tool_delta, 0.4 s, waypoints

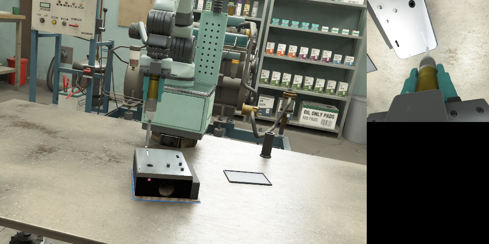R -62 248 1184, 0 100 0, -100 0 -2, 33. Camera 501, 4 26 97, 99 -14 0

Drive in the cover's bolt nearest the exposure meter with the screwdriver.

R494501505500500500467
